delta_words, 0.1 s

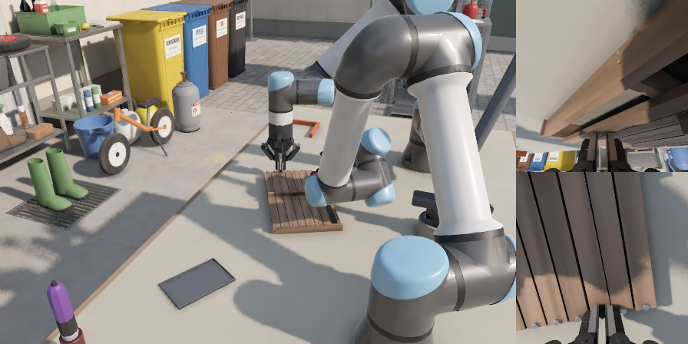R 63 640 1258, 1 100 0, -99 1 13, 6. L 168 643 1176, -45 68 58, -79 0 -62, 8. Camera 1454, -1 47 88, 100 2 0

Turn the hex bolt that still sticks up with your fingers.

R right 0 tipaway 0 close 6 L down 16 tipnear 1 tipright 1 open 1
